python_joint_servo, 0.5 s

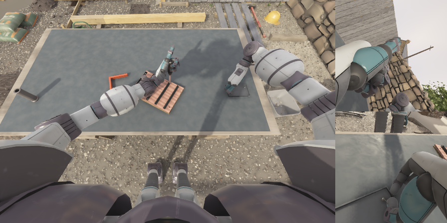R joints 58 49 -56 69 95 -102 -114, 572 -429 20, -15 -10 -98, -65 76 3, 0, tips 24 44 134, 27 73 135, 9 55 92. L joints 43 34 -64 93 32 28 107, 617 -86 219, -10 -94 32, -99 8 -7, 0, tips 84 -118 98, 31 -45 82, 7 -42 72. Torso joints 534. Base. Head 0 68. Camera 128 0 725, 38 0 -93, 0 -100 0
right.servo_j([1.008, 0.853, -0.978, 1.197, 1.651, -1.780, -1.994])
right.gripper.move(0.000)
right.move_thumb(0.024, 0.044, 0.134)
right.move_index(0.027, 0.073, 0.135)
right.move_middle(0.009, 0.055, 0.092)
left.servo_j([0.757, 0.590, -1.120, 1.631, 0.556, 0.493, 1.875])
left.gripper.move(0.000)
left.move_thumb(0.084, -0.118, 0.098)
left.move_index(0.031, -0.045, 0.082)
left.move_middle(0.007, -0.042, 0.072)
torso.move(0.534)
base.move(0.000, 0.000, 0.000)
head.move(0.002, 1.185)

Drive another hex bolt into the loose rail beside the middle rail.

right.servo_j([1.010, 0.853, -0.978, 1.197, 1.651, -1.780, -1.994])
right.move_thumb(0.024, 0.044, 0.133)
left.servo_j([0.755, 0.584, -1.123, 1.619, 0.555, 0.504, 1.877])
left.move_thumb(0.083, -0.118, 0.098)
left.move_index(0.032, -0.046, 0.077)
left.move_middle(0.007, -0.046, 0.070)
